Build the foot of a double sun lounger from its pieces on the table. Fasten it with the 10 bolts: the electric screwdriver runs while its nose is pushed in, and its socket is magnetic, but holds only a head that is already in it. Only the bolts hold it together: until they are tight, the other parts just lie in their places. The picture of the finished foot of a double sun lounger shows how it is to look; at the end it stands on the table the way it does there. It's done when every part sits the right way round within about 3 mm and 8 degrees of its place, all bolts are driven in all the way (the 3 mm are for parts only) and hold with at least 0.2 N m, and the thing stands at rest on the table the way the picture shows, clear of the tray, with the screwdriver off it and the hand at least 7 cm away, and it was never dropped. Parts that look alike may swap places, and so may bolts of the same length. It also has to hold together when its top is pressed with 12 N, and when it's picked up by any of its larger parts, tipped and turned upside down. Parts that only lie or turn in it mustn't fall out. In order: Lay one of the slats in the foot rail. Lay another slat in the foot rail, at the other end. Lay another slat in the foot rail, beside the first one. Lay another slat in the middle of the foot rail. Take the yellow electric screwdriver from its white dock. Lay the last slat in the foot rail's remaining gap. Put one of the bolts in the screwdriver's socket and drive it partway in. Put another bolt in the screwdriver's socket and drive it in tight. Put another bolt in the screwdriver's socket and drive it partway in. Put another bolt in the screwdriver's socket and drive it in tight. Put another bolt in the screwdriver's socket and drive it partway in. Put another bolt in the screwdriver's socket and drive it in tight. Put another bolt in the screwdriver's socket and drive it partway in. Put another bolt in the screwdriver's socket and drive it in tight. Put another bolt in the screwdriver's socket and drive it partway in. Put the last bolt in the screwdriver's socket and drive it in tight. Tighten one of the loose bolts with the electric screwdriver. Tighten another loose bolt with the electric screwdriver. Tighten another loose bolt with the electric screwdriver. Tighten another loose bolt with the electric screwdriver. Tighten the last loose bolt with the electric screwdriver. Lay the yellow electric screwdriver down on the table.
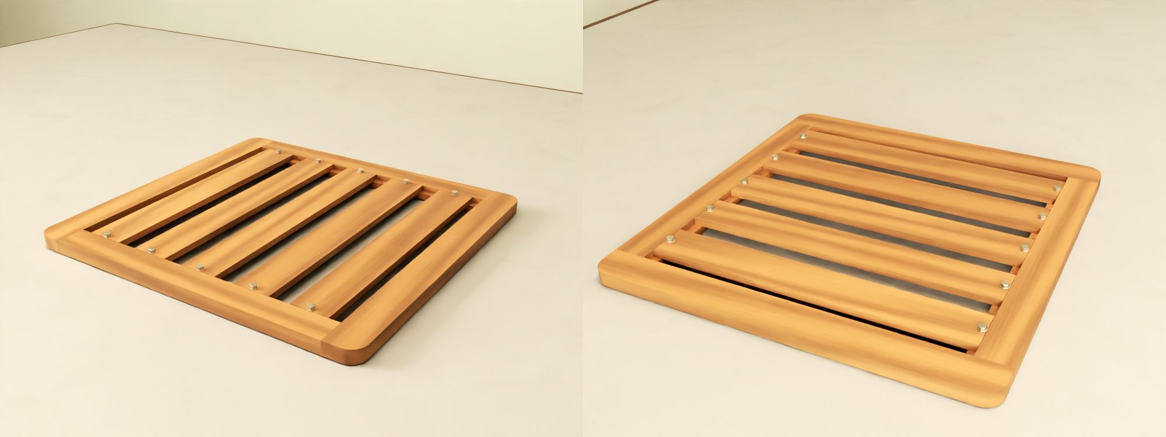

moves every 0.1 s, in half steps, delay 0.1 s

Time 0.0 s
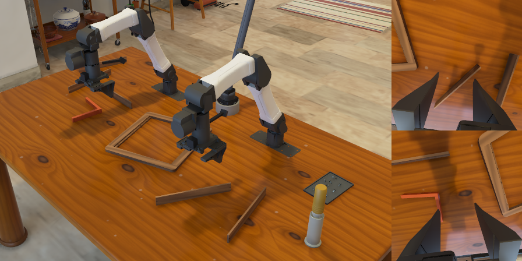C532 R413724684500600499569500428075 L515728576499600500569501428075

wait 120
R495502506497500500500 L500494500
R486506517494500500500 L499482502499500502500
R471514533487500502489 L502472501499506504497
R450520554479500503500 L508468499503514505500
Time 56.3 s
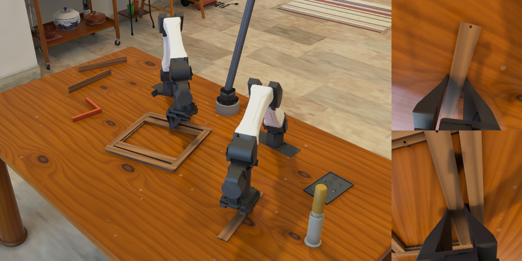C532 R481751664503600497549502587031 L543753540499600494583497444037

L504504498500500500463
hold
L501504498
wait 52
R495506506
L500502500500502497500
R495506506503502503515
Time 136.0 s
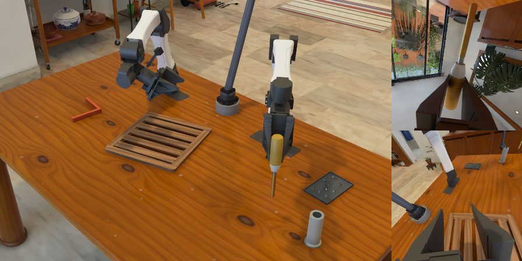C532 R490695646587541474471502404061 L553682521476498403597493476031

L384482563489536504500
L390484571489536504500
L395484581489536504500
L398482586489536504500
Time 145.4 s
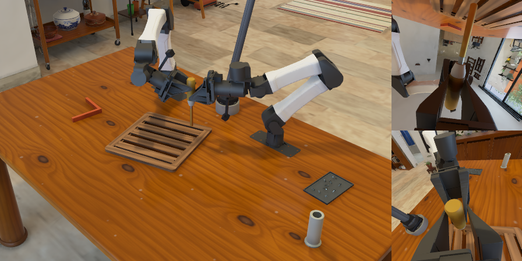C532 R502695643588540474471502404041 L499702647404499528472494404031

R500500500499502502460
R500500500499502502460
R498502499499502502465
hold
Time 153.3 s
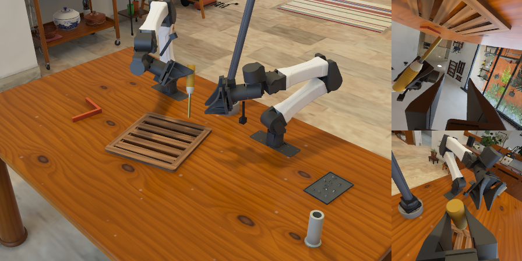C532 R502690662589536472491454412031 L511706625401515501499501400047

L507508440512470484500
L511510435512468484500
L517510432511468481496
L521510428513466482500
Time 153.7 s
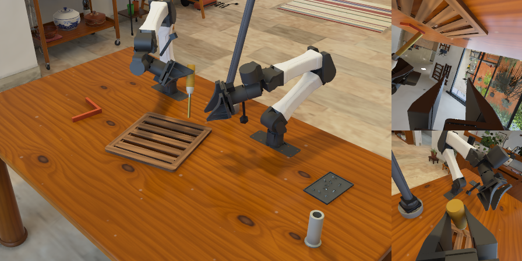C532 R502690662589536472491454412031 L512707614405525484518506402043

L525508423516464482500
L533510417517460480500
L538512411518458479496
L547514406521456479500
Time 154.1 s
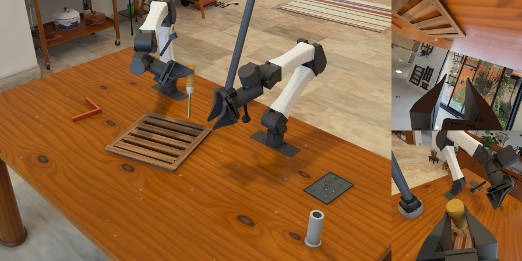C532 R502690662589536472491454412031 L517708599414539466541512409039

L559516402521452479497
L570520402524448479500
L578522404527446478497
L586524410530446481500
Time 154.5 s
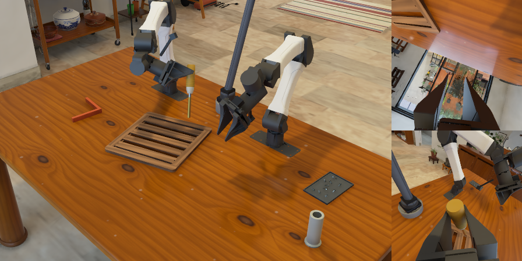C532 R502690662589536472491454412031 L526711583430552451564515425036

L591524420530448481497
L599524429531448482500
L604522439530448484496
L610526447532448485500
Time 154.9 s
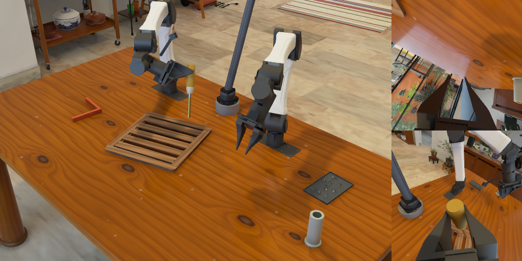C532 R502690662589536472491454412031 L544715565459571443589517457026

L615530454532450488497
L618530462533450489500
L621528468533452492495
L621526480532452494500
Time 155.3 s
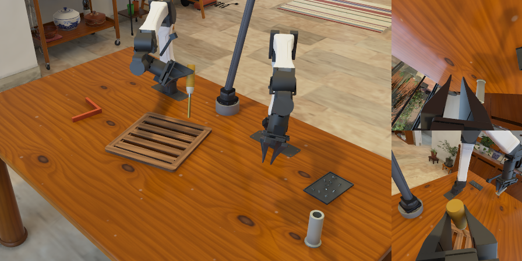C532 R502690662589536472491454412031 L566720556483584449599514490018

L620528493532452494500
L618528508532454496500
L617528515534456498496
L618528523533456499500
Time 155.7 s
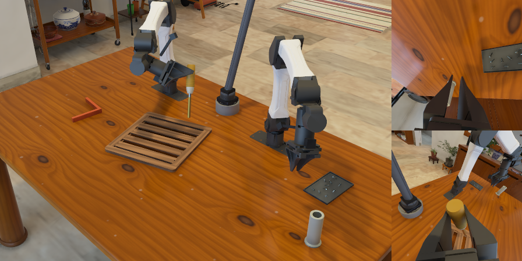C532 R502690662589536472491454412031 L586725554498592461598510519018

L618528529531456501497
L610530535530458502500
L602532538531460504500
L582528537526466504500
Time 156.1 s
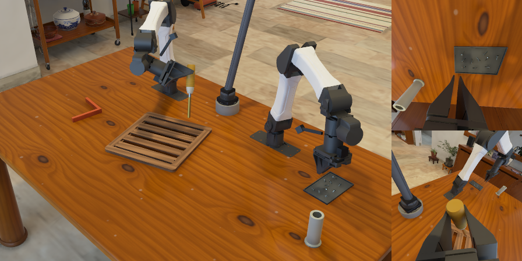C532 R502690662589536472491454412031 L610731559506598483587503549011

L560520531519476503500
L534512522511486502500
hold
hold
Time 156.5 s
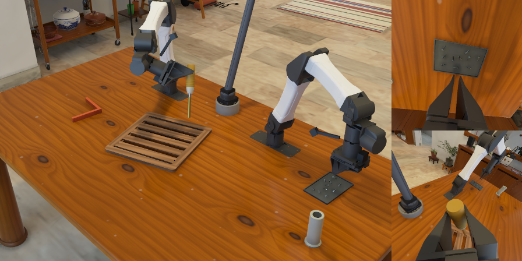C532 R502690662589536472491454412031 L620734564506600495579498561011

L502502501500498500500
hold
hold
hold
L500500500
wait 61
L500502500500504500500
L497506500500514500500
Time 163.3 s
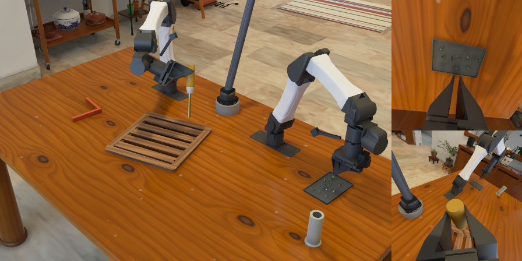C532 R502690662589536472491454412031 L620734564506600495579498561011

L497510500501530498500
L497516500501550498500
L497520500503564497500
L498524499503574497500
